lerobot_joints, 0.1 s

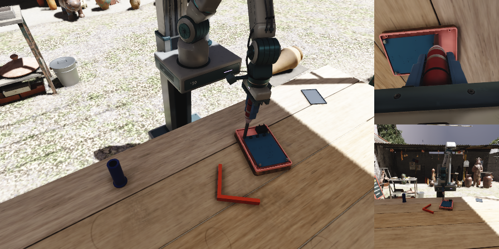R joints -18 29 -30 112 21 45 84, 521 -47 164, 0 0 -100, -95 31 0, 30. Torso joints 506. Base. Camera 940 -530 688, -63 35 -69, 50 87 -2
{"j1.pos": -18.3, "j2.pos": 29.4, "j3.pos": -30.3, "j4.pos": 111.5, "j5.pos": 20.9, "j6.pos": 44.9, "j7.pos": 83.9, "grip.pos": 27, "t1.pos": 506.2, "forward.pos": 0.0, "left.pos": 0.0, "turn_left.pos": 0.0}

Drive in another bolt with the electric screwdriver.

{"j1.pos": -16.7, "j2.pos": 31.7, "j3.pos": -29.8, "j4.pos": 107.6, "j5.pos": 21.0, "j6.pos": 49.9, "j7.pos": 83.8, "grip.pos": 0, "t1.pos": 505.9, "forward.pos": 0.0, "left.pos": 0.0, "turn_left.pos": 0.0}
